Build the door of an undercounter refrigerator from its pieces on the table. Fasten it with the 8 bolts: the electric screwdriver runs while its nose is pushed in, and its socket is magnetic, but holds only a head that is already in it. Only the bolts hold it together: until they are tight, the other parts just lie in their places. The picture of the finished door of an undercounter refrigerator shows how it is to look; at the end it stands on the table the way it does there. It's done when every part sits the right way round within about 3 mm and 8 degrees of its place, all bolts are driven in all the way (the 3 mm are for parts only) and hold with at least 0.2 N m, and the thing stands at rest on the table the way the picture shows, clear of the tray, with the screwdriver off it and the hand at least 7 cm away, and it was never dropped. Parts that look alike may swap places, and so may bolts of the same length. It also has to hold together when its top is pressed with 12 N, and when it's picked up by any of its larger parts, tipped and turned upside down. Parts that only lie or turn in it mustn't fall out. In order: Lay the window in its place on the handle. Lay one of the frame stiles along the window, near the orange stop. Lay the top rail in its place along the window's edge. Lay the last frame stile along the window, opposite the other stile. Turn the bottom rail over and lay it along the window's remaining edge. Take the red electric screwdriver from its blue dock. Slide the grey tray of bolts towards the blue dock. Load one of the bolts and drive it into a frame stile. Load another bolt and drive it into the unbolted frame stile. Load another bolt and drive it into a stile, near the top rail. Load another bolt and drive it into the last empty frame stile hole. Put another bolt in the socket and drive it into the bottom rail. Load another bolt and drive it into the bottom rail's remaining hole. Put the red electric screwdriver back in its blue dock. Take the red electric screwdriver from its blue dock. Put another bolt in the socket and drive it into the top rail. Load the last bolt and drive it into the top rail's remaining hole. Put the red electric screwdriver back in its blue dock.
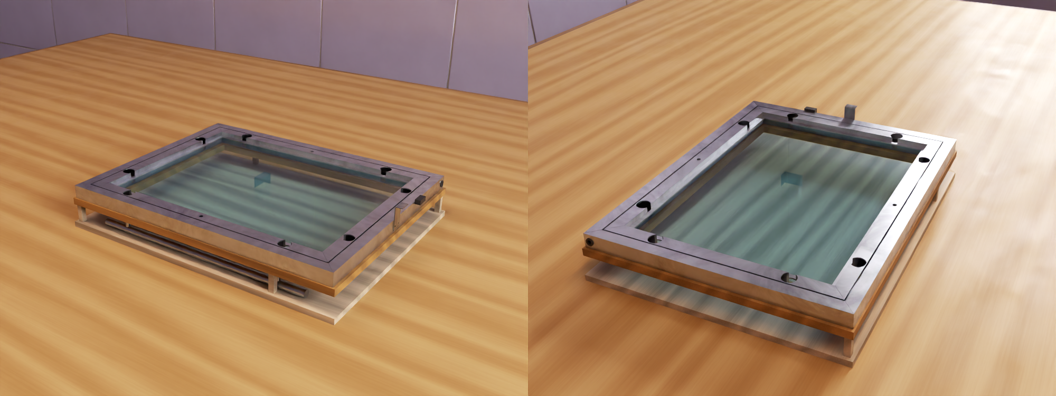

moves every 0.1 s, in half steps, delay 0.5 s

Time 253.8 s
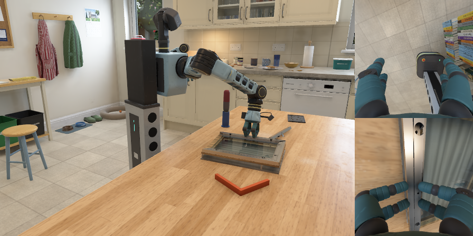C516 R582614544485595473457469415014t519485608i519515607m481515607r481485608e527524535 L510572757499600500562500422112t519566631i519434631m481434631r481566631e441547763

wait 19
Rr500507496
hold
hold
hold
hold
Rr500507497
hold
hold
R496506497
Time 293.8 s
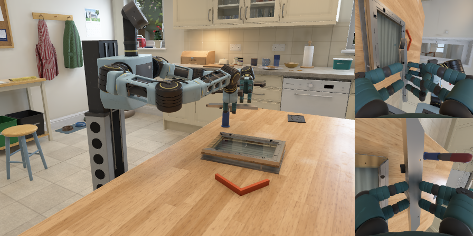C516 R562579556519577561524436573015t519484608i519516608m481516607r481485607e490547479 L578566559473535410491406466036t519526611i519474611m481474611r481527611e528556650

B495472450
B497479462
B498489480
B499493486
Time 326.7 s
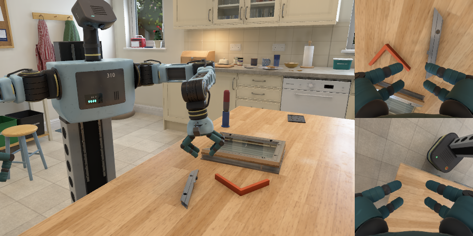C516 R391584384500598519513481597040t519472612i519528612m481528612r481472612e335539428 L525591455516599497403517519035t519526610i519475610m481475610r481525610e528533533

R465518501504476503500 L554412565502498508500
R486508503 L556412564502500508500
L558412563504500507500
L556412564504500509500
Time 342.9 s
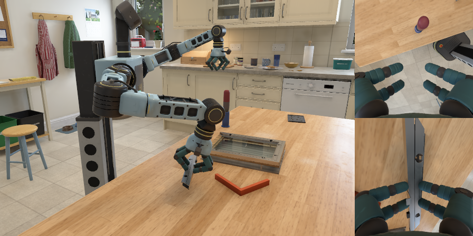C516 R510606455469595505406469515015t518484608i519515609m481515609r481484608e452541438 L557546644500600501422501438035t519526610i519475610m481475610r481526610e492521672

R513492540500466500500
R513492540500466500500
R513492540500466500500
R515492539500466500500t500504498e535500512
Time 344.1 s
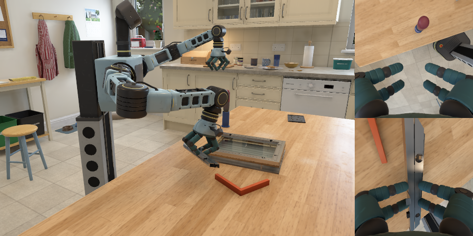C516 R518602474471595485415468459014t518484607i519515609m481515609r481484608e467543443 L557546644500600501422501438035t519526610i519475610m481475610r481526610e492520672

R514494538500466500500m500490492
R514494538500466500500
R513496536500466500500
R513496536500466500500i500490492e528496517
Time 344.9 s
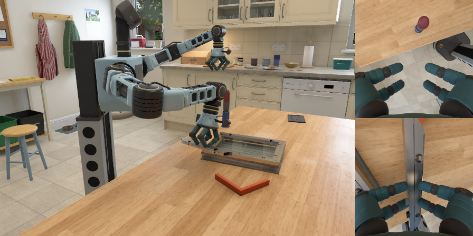C516 R523600487479595475439467428014t518484608i519515609m481515609r481484608e477545448 L557546644500600501422501438035t519526610i519475610m481475610r481526610e492520672

R512498539500466500500
R514498538500464500500e527492523
R514500538500464500500e527484523
R513500536502466499500 Le503502496
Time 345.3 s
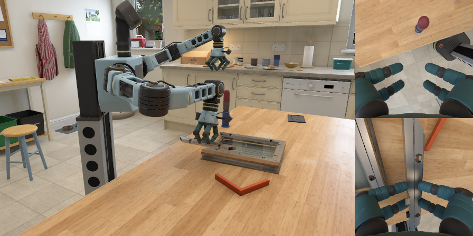C516 R526600493485595471455468417014t518484608i519515609m481515609r481484608e482544451 L557546644500600501422501438035t519526610i519475610m481475610r481525610e492520672

R513500536502466499500e524490522
R511500537502466499500
R514500538499466498500t500504498
R511502537500466500500
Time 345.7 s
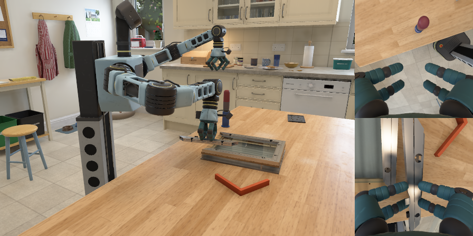C516 R528599499491594468473467409014t519484608i519515609m481515609r481484608e487544455 L557546644500600501422501438035t519526610i519475610m481475610r481525610e492520672

R511502537500466500500
R511500537502464499500
R511500537502464499500
R511500537502466499500
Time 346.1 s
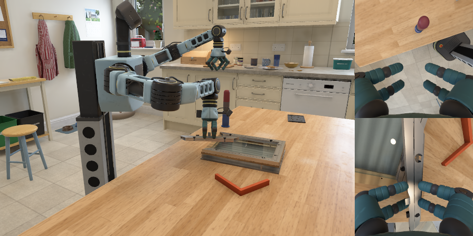C516 R531600506498595468492468406014t519484608i519515609m481515609r481484608e491542458 L558546644500600501422501438035t519526610i519475610m481475610r481525610e492520672

R513502536499466498500
R513504536499466498500
R513504536500466500500
R513504536500466500500
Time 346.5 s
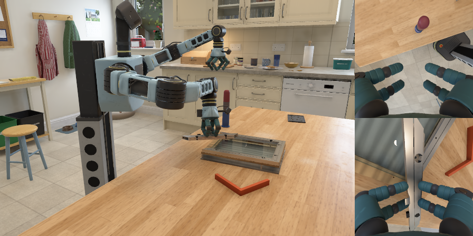C516 R534600512505595468512467406014t519484608i519515609m481515609r481484608e494542462 L557546644500600501422501438035t519526610i519475610m481475610r481526610e492520672

R510504535502466499500
R510504535502466499500
R510504535502464499500
R511506537499464498500
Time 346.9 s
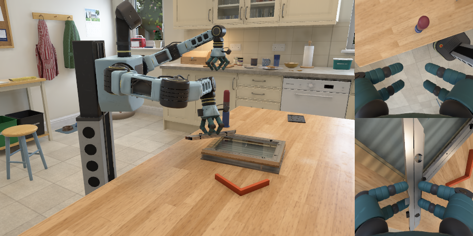C516 R536601518512594469531467411014t519484608i519515609m481515609r481484608e497542466 L557546644500600501422501438035t519526610i519475610m481475610r481525610e492520672

R511506537499464498500
R511506537500466500500
R513506536502466499500
R514506533502466499500
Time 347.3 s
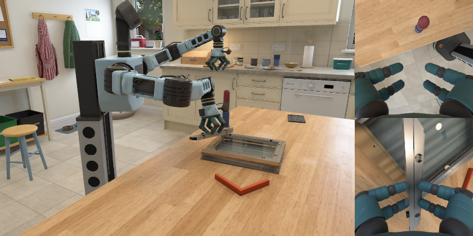C516 R539602524517594472548467419014t519484608i519515609m481515609r481484608e499542469 L557546644500600501422501438035t519526610i519475610m481475610r481525610e492520672

R514506533502466499500
R514506533502466499500
R512508534502466499500
R511508532502468499500
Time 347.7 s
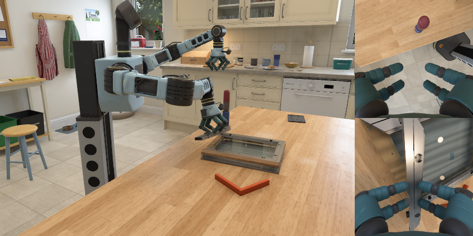C516 R541603531523594476564467431014t519484608i519515609m481515609r481484608e502542473 L557546644500600501422501438035t519526610i519475610m481475610r481526610e492520672

R508504525499474498500
R505502515499482498500
R502500508
R501500502502496499500
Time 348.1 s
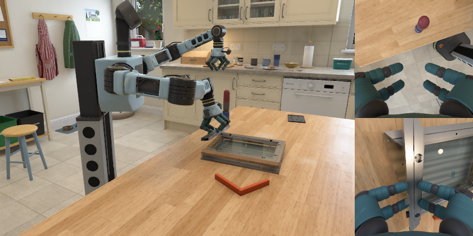C516 R544604537527594481577467445014t519484608i519515609m481515609r481484608e503543476 L557546644500600501422501438035t519526610i519475610m481475610r481525610e492520672

hold
Rm500490492
hold
hold
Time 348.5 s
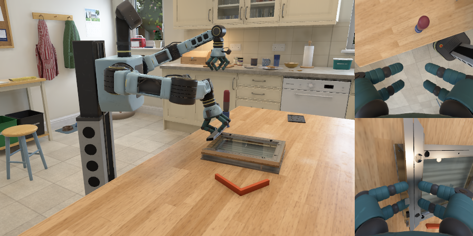C516 R546605541530594485584466457014t519484608i519515609m481515609r481484608e504543478 L557546644500600501422501438035t519526610i519475610m481475610r481525610e492520672

hold
hold
hold
hold
hold
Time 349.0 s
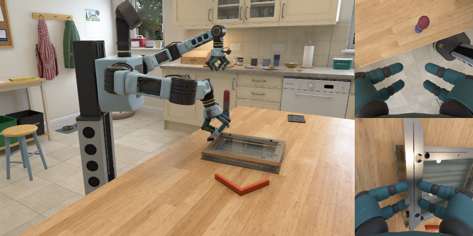C516 R546605542530594486584467458014t519484608i519515609m481515609r481484608e504543478 L557546644500600501422501438035t519526610i519475610m481475610r481525610e492520672

hold
hold
hold
hold
hold
hold
hold
Rr500508496
hold
hold
Rt500504498
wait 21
Rr500508495
hold
hold
hold
hold
hold
hold
hold
R496500495
R491500491
R481504480498500501500
R473508471
R467514465499502503500
R467516465
R474520475
R484524486
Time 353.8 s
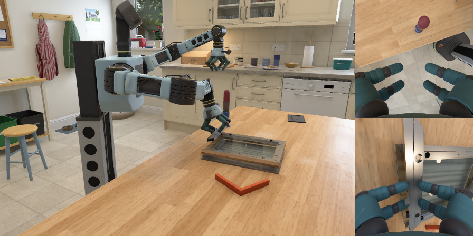C516 R546606541531594486584467458014t519484608i519515609m481515609r481484608e504543478 L557546644500600501422500438035t519526610i519475610m481475610r481525610e492520672

R492522493
R496516497
hold
hold
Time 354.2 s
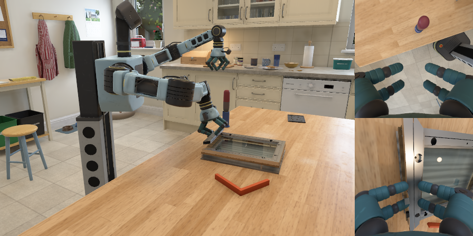C516 R541608536530594486584467457014t519484608i519515609m481515609r481484608e501544473 L557546644500600501422500438035t519526610i519475610m481475610r481525610e492520672

hold
hold
hold
hold
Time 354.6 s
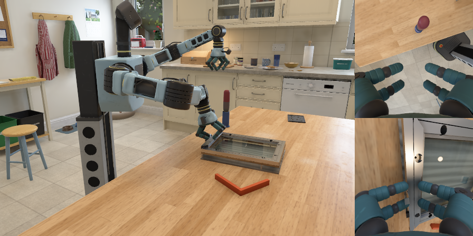C516 R539611534529595485584467457014t519484608i519515609m481515609r481484608e500545471 L557546644500600501422500438035t519526610i519475610m481475610r481525610e492520672

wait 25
R499502498502500499500
hold
R501504497
R501506497
hold
R499504498
R499502498
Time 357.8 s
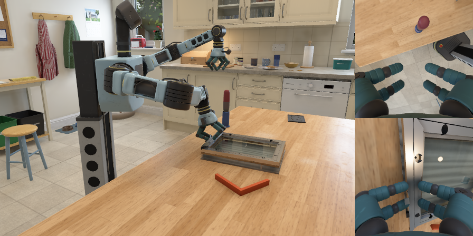C516 R539612534529595486584467457014t519484608i519515609m481515609r481484608e500545471 L557546644500600501422501438035t519526610i519475610m481475610r481526610e492520672

R499502498
R501502497
hold
R502500499
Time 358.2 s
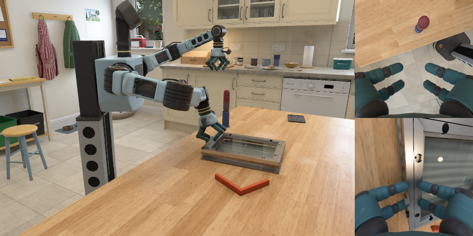C516 R540613534529595486584467457014t519484608i519515609m481515609r481484608e500546471 L557546644500600501422501438035t519526610i519475610m481475610r481525610e492520672

hold
R499500498
hold
hold
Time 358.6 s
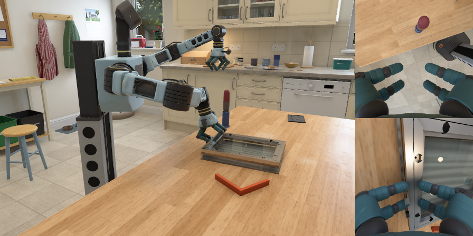C516 R540613534529595486584467457014t519484608i519515609m481515609r481484608e500546471 L557546644500600501422501438035t519526610i519475610m481475610r481525610e492520672

hold
R497500499
R496500500
hold
R497500499
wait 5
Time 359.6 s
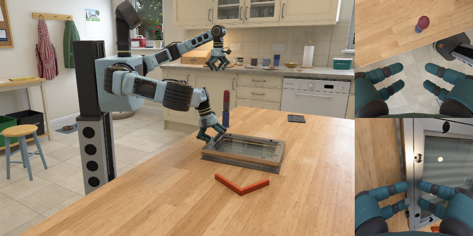C516 R540614534529595486584467457014t519484608i519515609m481515609r481484608e500546471 L558546644500600501422501438035t519526610i519475610m481475610r481526610e492520672

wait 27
R497498499t500502499i500494495m500494495r500505497
Rt500501500i500499500m500499500r500501500
Rt500498500i500502500m500502500r500498500
Rt500496500i500504500m500504500r500496500
Rt500495500i500504500m500504500r500495500
R499498498t500497500i500505500m500505500r500497500
Rr500498500
Rt500499501r500499501
hold
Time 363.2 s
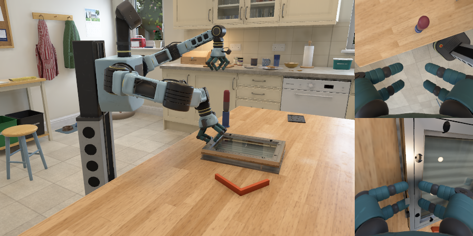C516 R540614534529595486584468457015t519484608i519515609m481515609r481484608e500546471 L557546644500600501422501438035t519526610i519475610m481475610r481525610e492520672

hold
R497498499
R497496499
hold
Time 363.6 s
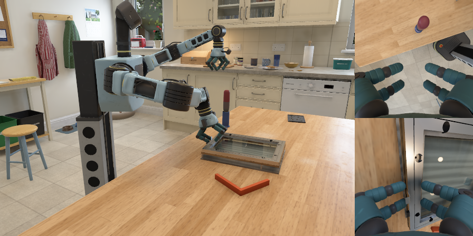C516 R540614534529595486584467457025t518479608i519520609m481520609r481480608e500546471 L557546644500600501422501438035t519526610i519475610m481475610r481526610e492520672

R499496498
hold
hold
hold
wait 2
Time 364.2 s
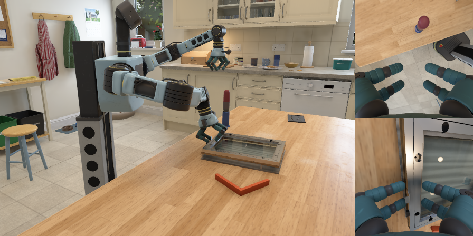C516 R540613534529595486584467457026t519479609i519521609m481521609r481479609e500546471 L557546644500600501422501438035t519526610i519475610m481475610r481525610e492520672

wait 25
R498496501
R495486503
R489470505
R483456506
R481446507
R481448507
R483458506
R488474503
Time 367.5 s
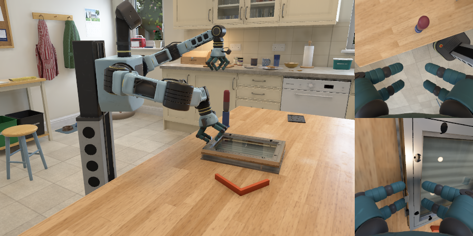C516 R540612534529595486584467457026t519479609i519521609m481521609r481479609e500546471 L557546644500600501422501438035t519526610i519475610m481475610r481526610e492520672

R494488501
hold
hold
hold
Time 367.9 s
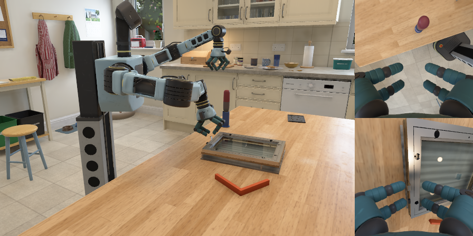C516 R538604535530594486584467457026t519479609i519521609m481521609r481479609e500542470 L557546644500600501422501438035t519526610i519475610m481475610r481525610e492520672

hold
Rt500498503i500502503m500502503r500498503
Rt500489513i500511513m500511513r500489513
Rt500475520i500528521m500528521r500472521
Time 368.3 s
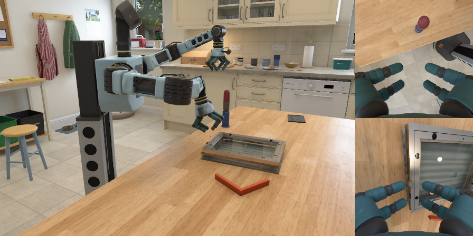C516 R536601536529595486584467457026t519479609i519521609m481521609r481479609e500541470 L557546644500600501422501438035t519526610i519475610m481475610r481526610e492520672

Rt500462518i500537519m500536519r500464519
Rt500467510i500534511m500534511r500466511
Ri500520504m500520504r500480504
Rt500492500i500511500m500512500r500488500
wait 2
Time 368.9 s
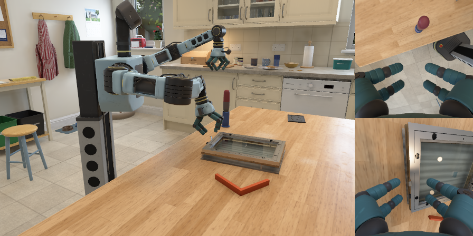C516 R536601536529595486584467457059t519462626i519537625m481537625r481463625e500541470 L557546644500600501422501438035t519526610i519475610m481475610r481525610e492520672

hold
R496492493t500510500i500490500m500490500r500510500
R493478477503502501500t500512500i500488500m500488500r500512500
R491460453504502505500i500489500m500488500
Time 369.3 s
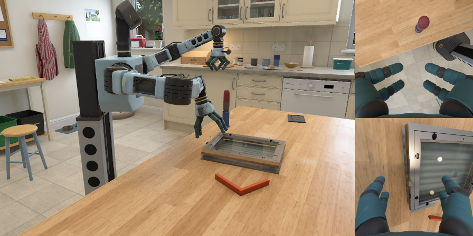C516 R536601536529595486584467457112t519434631i519564631m481564631r481436632e500541470 L557546644500600501422501438035t519526610i519475610m481475610r481525610e492520672

R487438428504504509500t500510499i500490499m500489499r500510499
R482422409506504513500t500510500i500489500m500489500r500510500
R479412399507506514500t500510500i500490500m500490500r500511500
R478408395508506516500i500490501m500490501r500510501
R477404393508506516500t500518498i500472497m500472497r500528497
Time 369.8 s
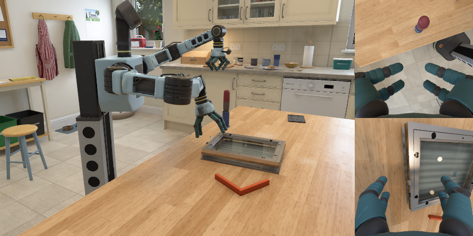C516 R536600535529595486584468457101t519442632i519559632m481559632r481441632e499541469 L558546644500600501422500438035t519526610i519475610m481475610r481526610e492520672

R477404393507504514500t500530494i500455488m500454488r500545488
R477404393505504515500t500498499i500504499m500504499r500497499
R479406394505506515500t500487501m500518501
R479406397506506517500
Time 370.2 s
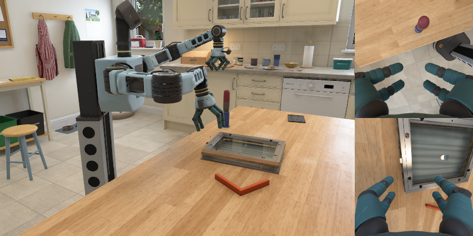C516 R534588521524597490585474454077t519454631i519547631m481547631r481452631e490536457 L557546644500600501422500438035t519526610i519475610m481475610r481526610e492520672

R479408397506506517500
R480408396507506514500
R484416403506504513500e474480493
R486432422503504512500e480472496
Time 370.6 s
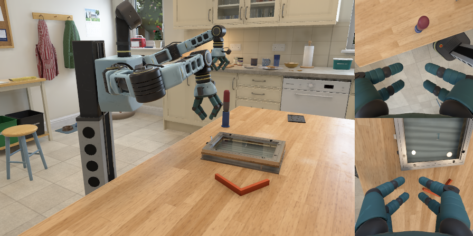C516 R530572503515599494585484451023t519476629i519515627m481515627r481484627e476532447 L557546644500600501422500438035t519526610i519475610m481475610r481525610e492520672

R490452447502502508500
R493474472e492478502
hold
hold
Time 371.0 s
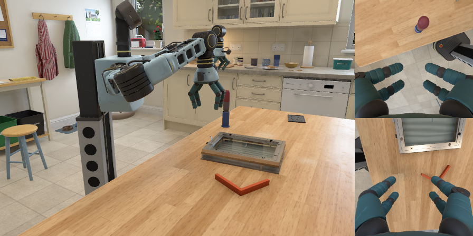C516 R526556486507600498585494447069t519457631i519542631m481542631r481458631e468530443 L557546644500600501422501438035t519526610i519475610m481475610r481526610e492520672

R497498499
hold
hold
B500500504
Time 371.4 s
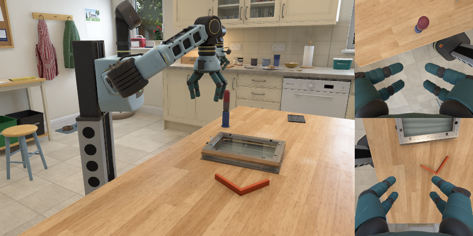C516 R524547475501600501584499446070t519457631i519543631m481542631r481457631e464526442 L557546644500600501422501438035t519526610i519475610m481475610r481526610e492520672

B501501515
B503503529
B504504543
B504505555
B505506564
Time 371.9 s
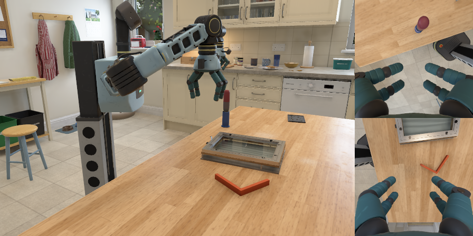C516 R524547474501600500584499446070t519457631i519543631m481542631r481457631e464525443 L557546644500600501422501438035t519526610i519475610m481475610r481526610e492521672

B506507570
B506507574
B506507574
B506506571
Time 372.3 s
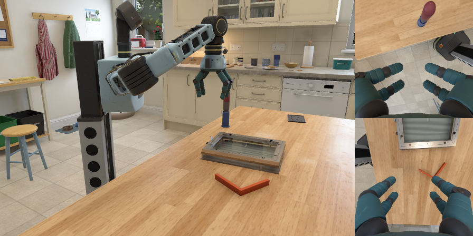C516 R532547483501600501588499453070t519457631i519543631m481542631r481457631e474525447 L552546654500600501427501432035t519526610i519475610m481475610r481525610e485521677

B505506564
B504505555
B503504543
B502503529
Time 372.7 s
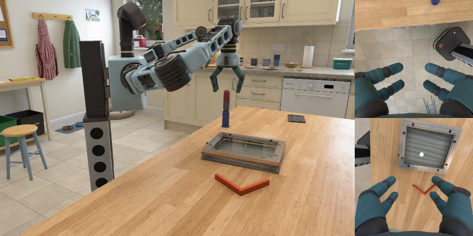C516 R549547509501600501596499471070t519457631i519543631m481542631r481457631e500525462 L534546681500600501442501419035t519526610i519475610m481475610r481525610e463521690

B501502515
B501500509
B502500516
B504501530
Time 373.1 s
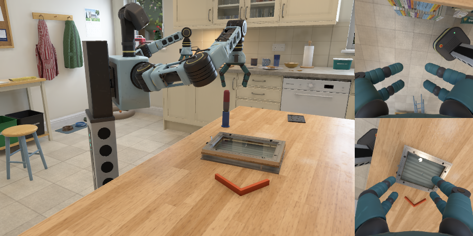C516 R560547537501600501600499490070t519457631i519543631m481542631r481457631e520525480 L512546702500600501459500409035t519526610i519475610m481475610r481525610e441521697

B505502544
B507502556
B508502565
B508503571
